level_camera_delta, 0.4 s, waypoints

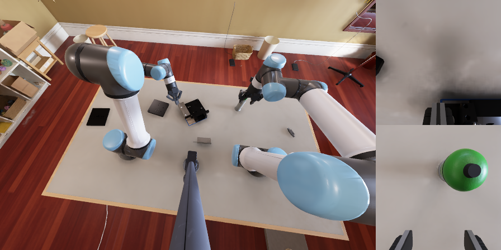R 365 642 460, 0 100 0, 99 0 -12, 58. L -84 792 562, 26 81 -53, 90 0 44, 0. Camera 842, 0 91 42, 100 0 0

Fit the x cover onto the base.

R500500500 L500505500499500500499
